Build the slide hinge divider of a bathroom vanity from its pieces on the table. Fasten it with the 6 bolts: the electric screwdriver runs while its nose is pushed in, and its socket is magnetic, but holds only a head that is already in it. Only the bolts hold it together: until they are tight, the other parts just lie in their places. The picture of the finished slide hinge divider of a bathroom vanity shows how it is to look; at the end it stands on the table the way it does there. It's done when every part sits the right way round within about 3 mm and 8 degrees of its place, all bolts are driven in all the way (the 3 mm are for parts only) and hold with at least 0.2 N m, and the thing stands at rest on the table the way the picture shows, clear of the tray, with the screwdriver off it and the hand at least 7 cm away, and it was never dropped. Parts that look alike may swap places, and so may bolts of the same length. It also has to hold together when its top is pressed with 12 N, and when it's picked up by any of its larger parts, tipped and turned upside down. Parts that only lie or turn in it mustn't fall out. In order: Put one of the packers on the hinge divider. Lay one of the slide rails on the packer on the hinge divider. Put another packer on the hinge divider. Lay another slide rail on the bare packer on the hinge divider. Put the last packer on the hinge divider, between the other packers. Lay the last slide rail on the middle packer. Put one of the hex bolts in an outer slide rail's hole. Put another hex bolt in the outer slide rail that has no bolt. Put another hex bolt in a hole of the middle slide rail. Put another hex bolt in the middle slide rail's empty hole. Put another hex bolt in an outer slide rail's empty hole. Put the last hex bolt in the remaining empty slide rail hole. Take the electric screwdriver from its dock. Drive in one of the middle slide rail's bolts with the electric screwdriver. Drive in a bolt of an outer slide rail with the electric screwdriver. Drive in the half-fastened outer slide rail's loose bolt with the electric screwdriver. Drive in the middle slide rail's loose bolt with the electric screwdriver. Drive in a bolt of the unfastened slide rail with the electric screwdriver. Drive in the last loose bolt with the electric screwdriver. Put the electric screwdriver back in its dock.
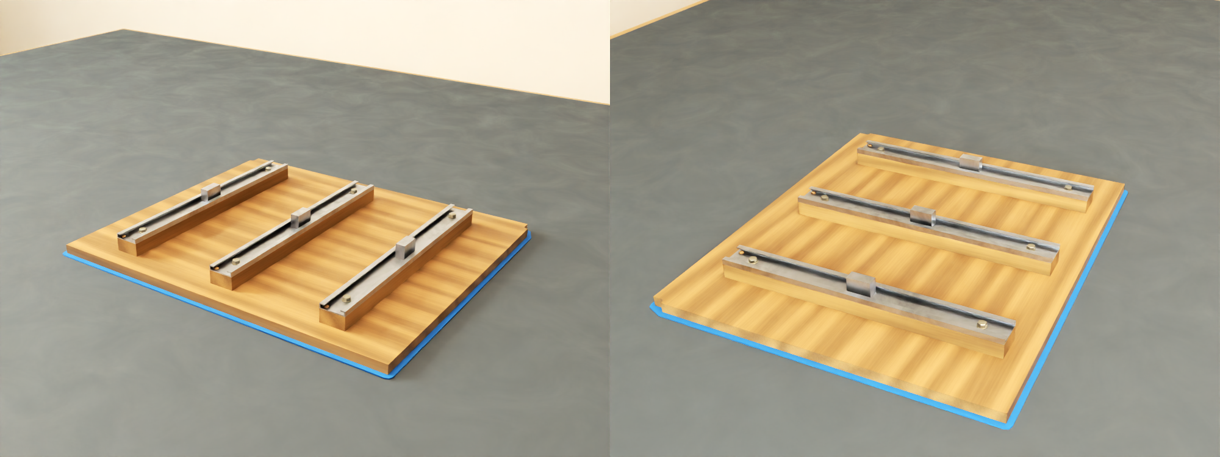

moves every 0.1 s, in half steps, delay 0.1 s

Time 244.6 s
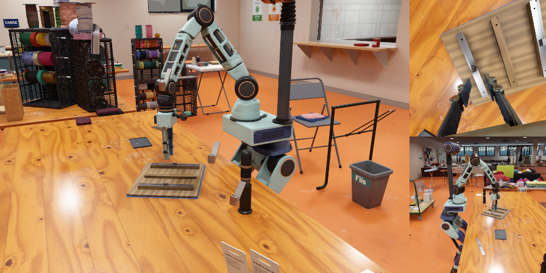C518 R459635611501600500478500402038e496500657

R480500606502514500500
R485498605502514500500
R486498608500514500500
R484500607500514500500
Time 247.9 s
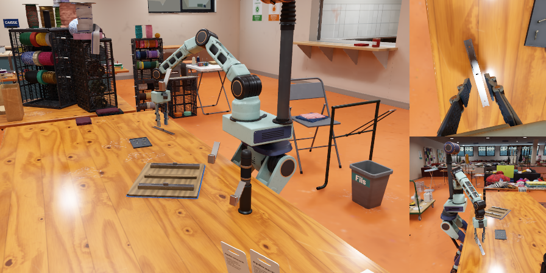C518 R436642753501600499424500435038e502526719

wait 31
R500502500500500500480
R500506500
R500512500
R500518500501500502500
R498522500
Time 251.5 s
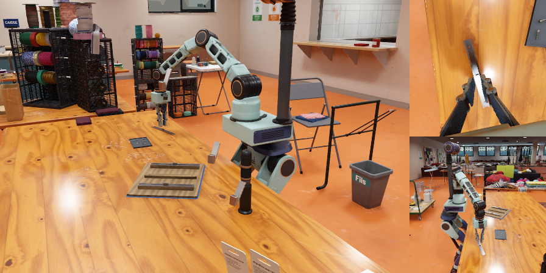C518 R436643753501600498424500435018e502526719

R500522500
R500518500
R502510500
R500506500
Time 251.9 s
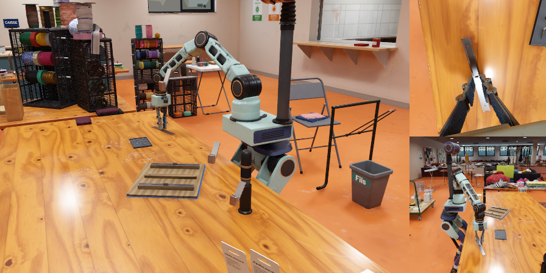C518 R436648753500600499424500435018e501528720

hold
hold
R500498500500500500482
hold
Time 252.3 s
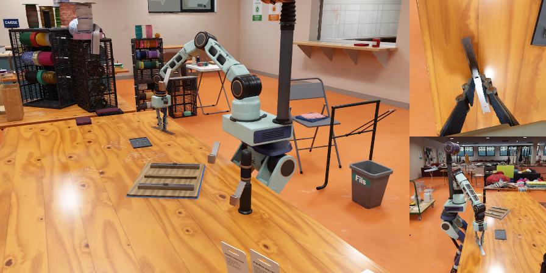C518 R436649753500600499424500435018e501529720

R500500500
hold
hold
hold
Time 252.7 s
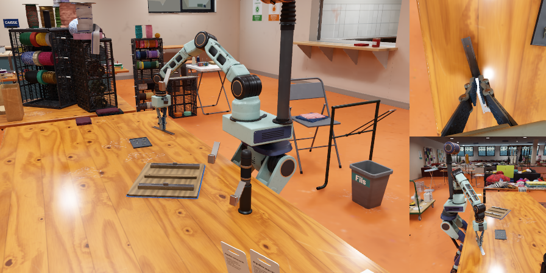C518 R436649753500600499424500435007e501529720

hold
hold
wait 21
R500496500
R500492502
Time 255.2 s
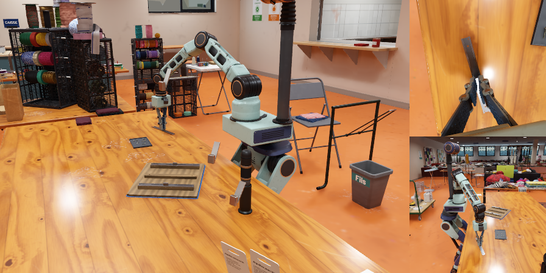C518 R436649753500600499424500435006e501528720

R501480502
R502466500
R501456494500504500500
R503452486500506500500
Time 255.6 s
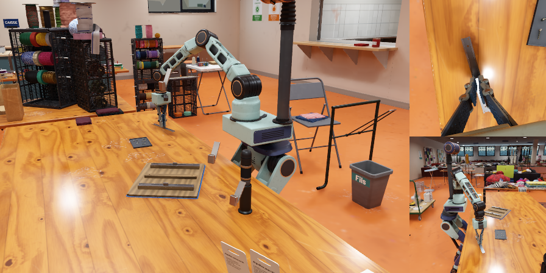C518 R436643753500600499424500436006e502526719

R505458472500510500500
R506466460500516500500
R507476444500522498500
R511484431499528498500
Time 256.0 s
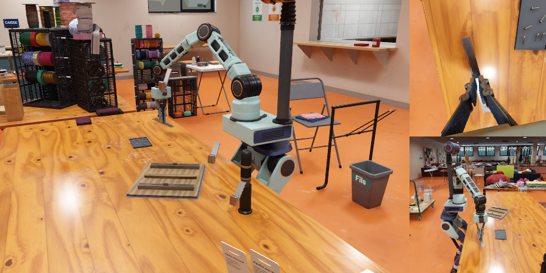C518 R437635746500600500417500444006e504519714

R513492419498532500500
R517498412500536500500
R518500408500536500500
R516498407498536500500
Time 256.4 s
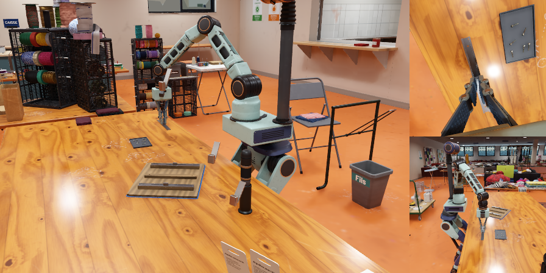C518 R441633728499600500406499466006e505510704

R515498411498538500500
R515500413499536498500
R515500411499536498500
R514498409500538500500
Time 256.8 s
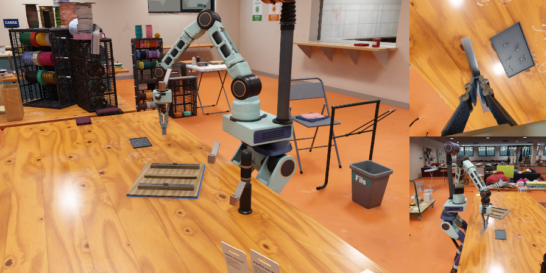C518 R444633709500600499400500493006e505503692

R512498408500538500500
R512500408498536500500
R512500406498536500500
R515498405500536500500
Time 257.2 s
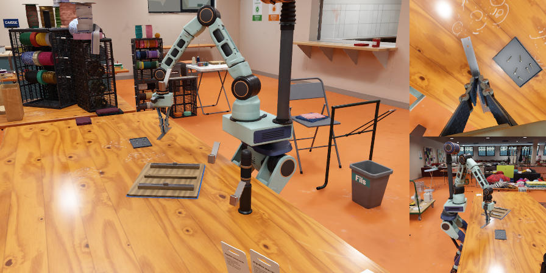C518 R447633688499600500402499521006e505498681

R516500407500536500500
R516500409498538500500
R514500409498538500500
R514500407499536498500
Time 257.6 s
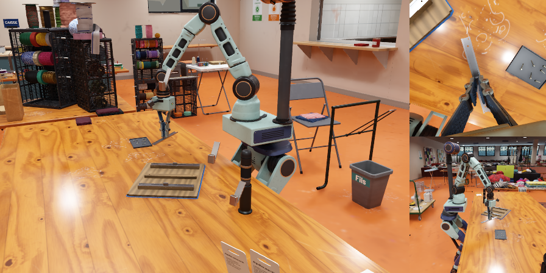C518 R450633668499600500412499547006e505495670

R514500407499536498500
R514498409500538500500
R515498411500538500500
R515498411498536500500
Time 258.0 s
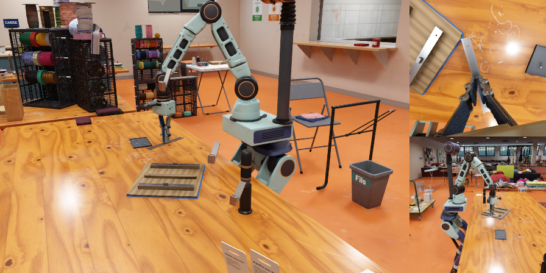C518 R453633648499600501429499570006e506494659

R514498409498536500500
R512496408498538500500
R512496406500538500500
R512494406500536500500
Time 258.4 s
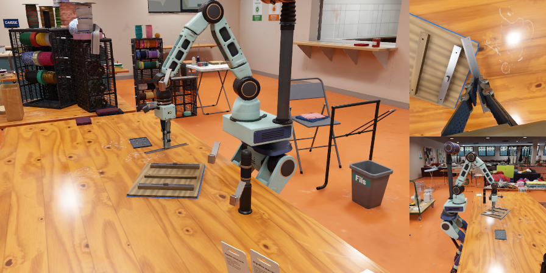C518 R455632628500600501451499587006e506494650

R514494409498536500500
R514496407498538501500e500506465
R516500407498538501500
R518502408498536500500
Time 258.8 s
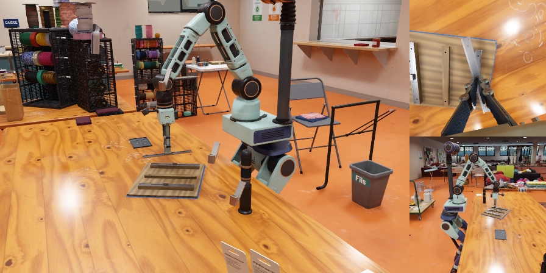C518 R458631607499600501477499597006e506496641

R517504414498534500500
R513506423500530500500
R509510438500524500500
R507516452498520500500
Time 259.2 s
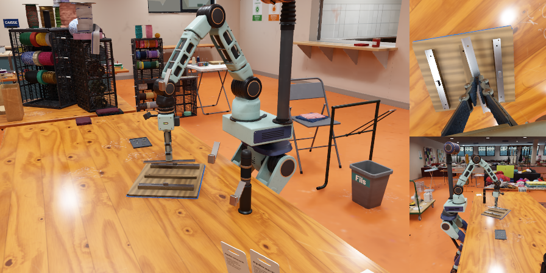C518 R461633589500600501501499600006e506499631

R506522468498514500500
R505526481500508500500
R502526490
R500524498
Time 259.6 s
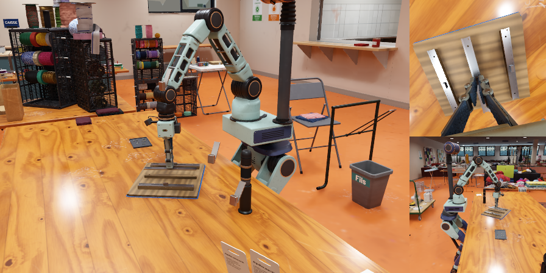C518 R462638583500600501510499600006e504502625

R501518502
R500512500
R500506500
hold
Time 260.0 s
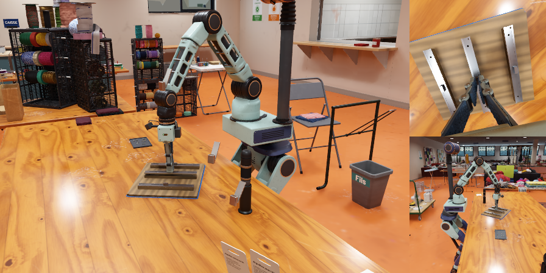C518 R463641583500600501510499600006e502504623

hold
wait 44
R500502500500500502500
R500504500
R502506500
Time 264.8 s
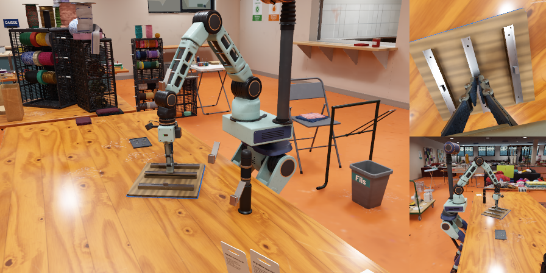C518 R463642583499600501510499600006e502504623

R501508502
R501508502
R502508500
R500506500
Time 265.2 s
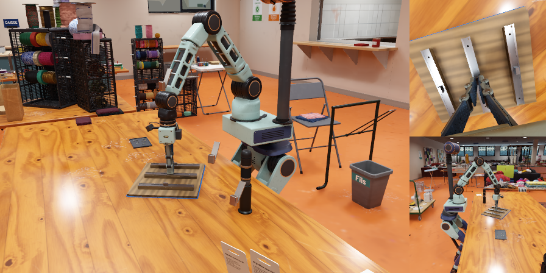C518 R463643583499600501510500600006e502505622

R500504500
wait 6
R500502500
R500498500500500502523
hold
R500496500
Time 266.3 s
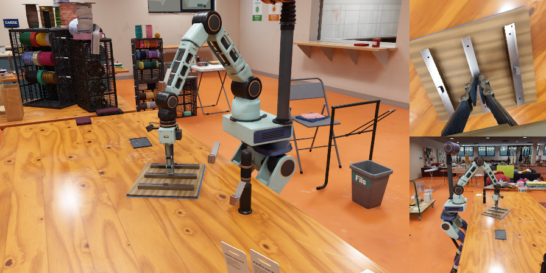C518 R463643583499600500510500600012e502505622

hold
hold
hold
hold
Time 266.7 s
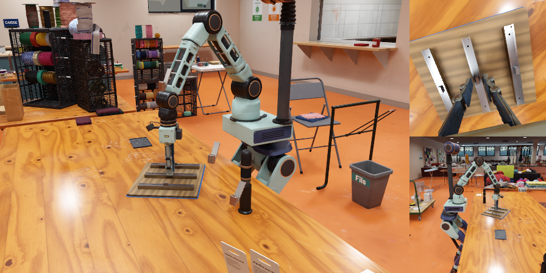C518 R463643583498600500510500600030e502504622

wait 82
R500498500500500500490
R498492500
R498484501
R499474506500502498500
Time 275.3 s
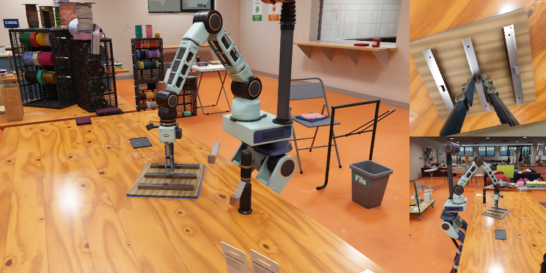C518 R463642583498600500510500600019e503504622

R497466512501504496500
R491464520499508494500
R486470532500514492500
R480480547498520489500
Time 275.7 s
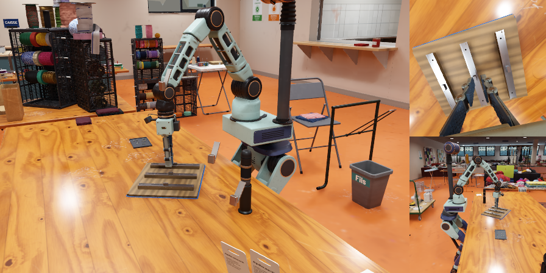C518 R461635587502600500514500599020e504501627

R476490558497526487500
R471496569496530485500
R467500576494532482500
R467502578494532482500
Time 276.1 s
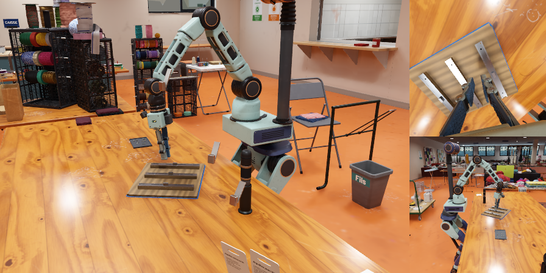C518 R456633600512599496534500594020e501500634

R467504578494532484500
R466506580492532484500
R466506580489534485500
R467504578489534485500
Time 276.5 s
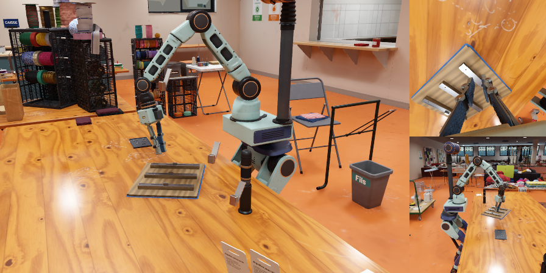C518 R448633618522596486556499583020e493503644

R469504579489532485500
R467506578489532487500
R467506578486532488500
R464506580486534488500
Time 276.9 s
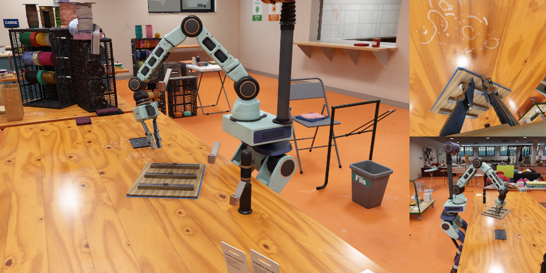C518 R441634635527592471575499566020e486508655

R464508580486534490500
R465508578484534490500
R465504578483532492500e478538573
R465504578483532492500
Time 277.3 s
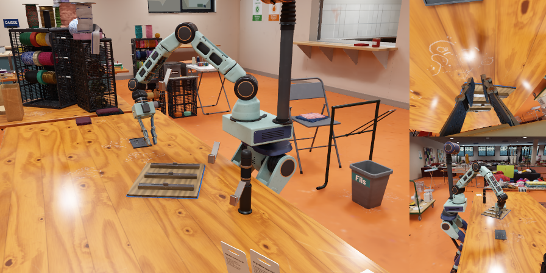C518 R433636652524585454589499545020e479515669

R467506576483534494500
R465508576483534496500
R462508579483534496500
R462506579482532498500
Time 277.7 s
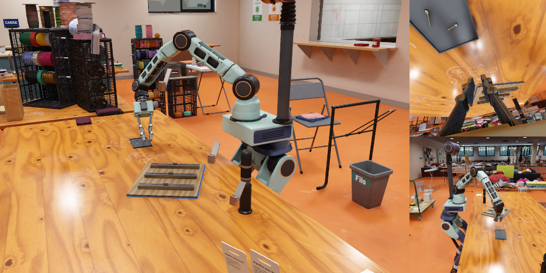C518 R426637669515577438598499522020e476524684

R464504580482532498500
R467504578484534500500
R465506576483534502500
R466506572483532502500
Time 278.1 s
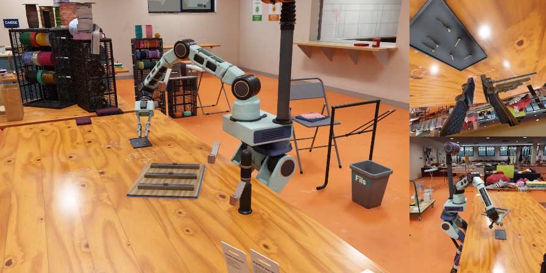C518 R418638687499568427600499498020e476535698

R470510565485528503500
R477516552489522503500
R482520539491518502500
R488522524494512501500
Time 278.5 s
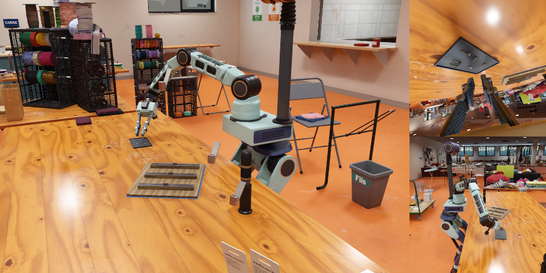C518 R412640700484560422598499479020e478545710

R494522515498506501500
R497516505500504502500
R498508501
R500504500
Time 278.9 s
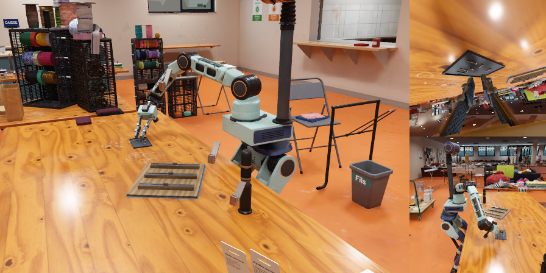C518 R411644703480558421597499475020e479551713

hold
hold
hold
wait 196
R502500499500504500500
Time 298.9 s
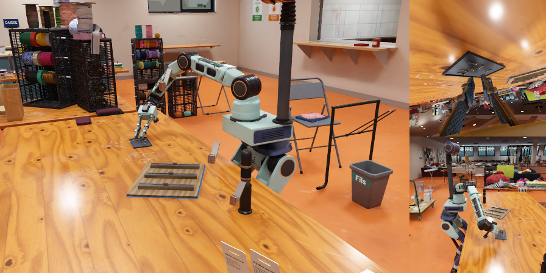C518 R411645703480558421597499475020e479551713

R507500496498512500500
R512498493498522501500
R515496489498528501500
R519496488498534501500
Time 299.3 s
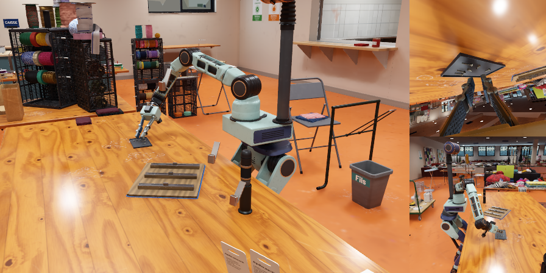C518 R413645702470557424593500463020e481546713

R521498489496536501500
R523498489496536501500
R523498489498538501500
R524496487497538503500
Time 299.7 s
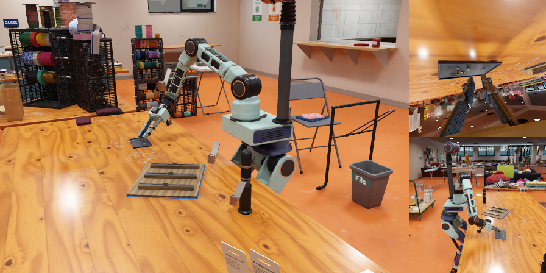C518 R417644699450555433580499439020e489534714

R524498487497536503500
R521502489498534501500
R518506492498530501500
R516506494498524501500
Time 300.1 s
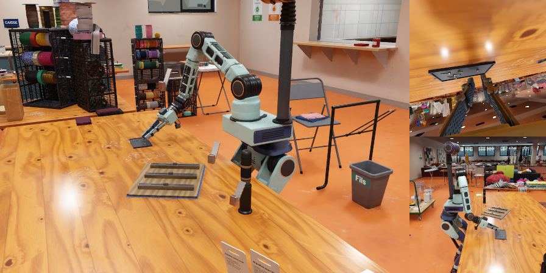C518 R422644696432553449560499420020e497527716

R513504497500518502500
R509502498500512500500
R505502497500506500500
hold
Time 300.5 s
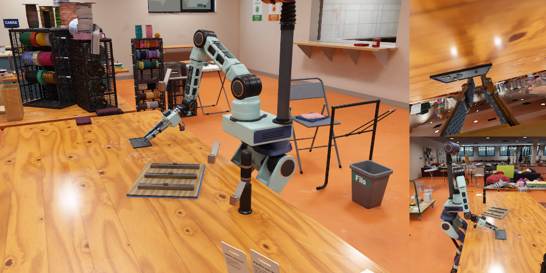C518 R425645696426552457550500413020e500525717

hold
hold
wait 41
R498500500500500500492
R496502499
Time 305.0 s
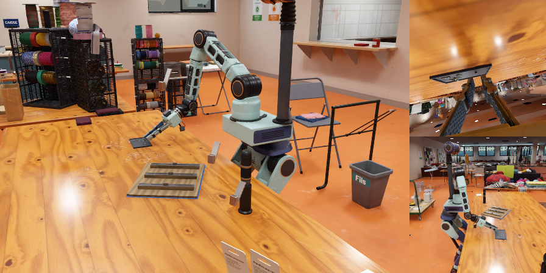C518 R425645696426552457549500413020e500525717

R493506496
R487510493
R486512490
R487514493
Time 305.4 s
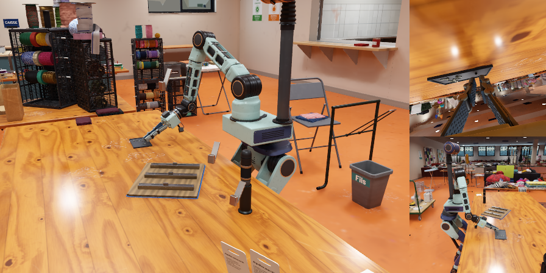C518 R423647694426552457550499413011e499526717

R490512498498500501500
R496510499
R500508500500500500500
R500504502
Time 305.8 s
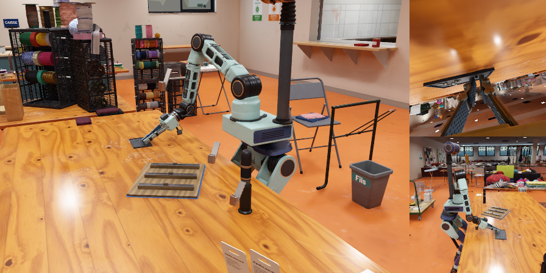C518 R421649694426551457550499413012e497530718

R500504502
hold
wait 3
R500502500500500498494
hold
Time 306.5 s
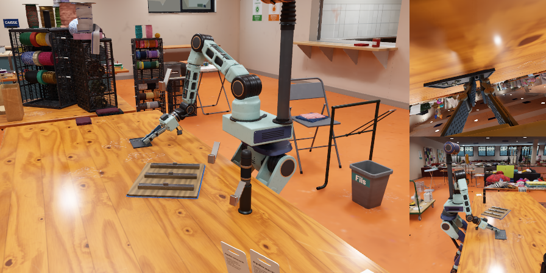C518 R421649694425551457550499413011e497530718

R502502500
R502502500500500500500
hold
hold
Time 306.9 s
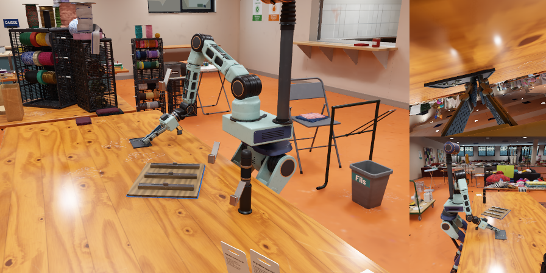C518 R421649694425551457550499413006e497530718

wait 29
R500500500
R500494500
R500482498
R499470496500500498500
R502464490503498497500
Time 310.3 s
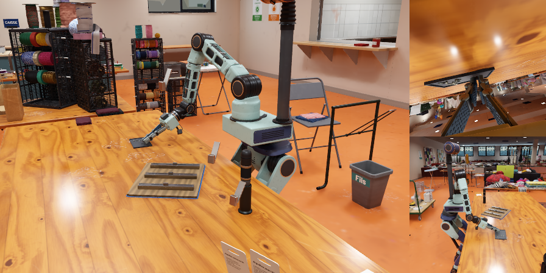C518 R422648694426551457550499413006e497528717

R504462483506494493500
R507468471507490489500
R510476459510488484500
R512484451513484481500
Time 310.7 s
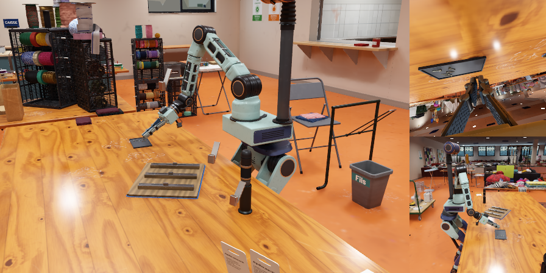C518 R422640690430556456553499415006e499519710

R515490440515482479500
R516494436518480478500
R516496436518480476500
R515496438520480476500
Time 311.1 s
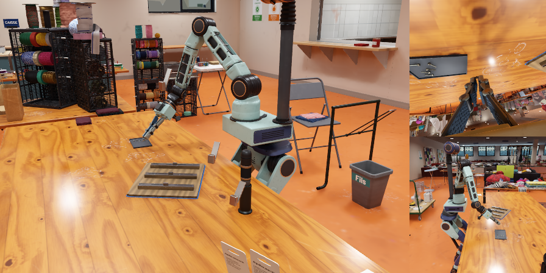C518 R425638678446571455563500423006e499509696

R515496438522480478500
R517494438522480478500
R516494434524480479500
R516496434525480481500
